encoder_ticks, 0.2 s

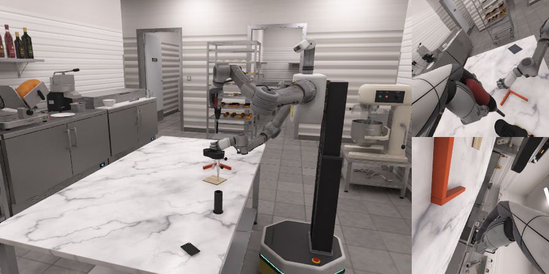R joints 25 17 -61 84 -54 -38 15, 649 28 865, 92 -24 -31, 28 96 9, 0, tips 19 47 122, 20 54 122, 7 49 69, -11 47 61. L joints 45 78 -21 127 101 -71 2, 537 269 1192, 0 -3 -100, -54 84 -3, 28, tips 16 -32 133, 24 -77 135, 7 -75 135, -11 -72 131. Torso joints 795. Base. Camera 144 1842 1424, 27 -93 -24, -96 -28 0
2328,2237,1351,3003,1434,1616,2222,0,19,47,122,20,54,122,7,49,69,-11,47,61,2566,2939,1814,3496,3199,1235,2065,28,16,-32,133,24,-77,135,7,-75,135,-11,-72,131,795,0,0,2048

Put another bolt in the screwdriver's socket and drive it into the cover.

2327,2237,1351,3003,1433,1616,2223,0,22,73,107,25,31,105,7,49,69,-11,47,61,2479,3009,1880,3485,3277,1254,1976,13,20,-71,114,22,-48,125,7,-64,131,-11,-72,131,795,0,0,2048
